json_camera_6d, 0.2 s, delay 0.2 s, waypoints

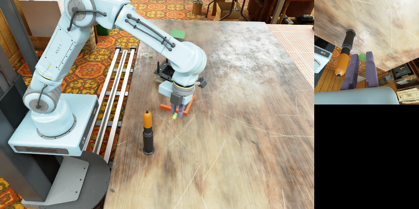R 72 27 730, -8 79 61, 80 42 -44, 15. Base. Camera 1508, 0 -72 -69
{"arm": {"position": [0.072, 0.027, 0.730], "rotation": [0.601, -0.453, 0.659, 0.796, 0.418, -0.438], "gripper": 0.015}, "base": [0.000, 0.000, 0.000]}

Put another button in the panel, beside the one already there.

{"arm": {"position": [0.082, -0.050, 0.782], "rotation": [0.485, -0.680, 0.550, 0.873, 0.340, -0.350], "gripper": 0.010}, "base": [0.000, 0.000, 0.000]}
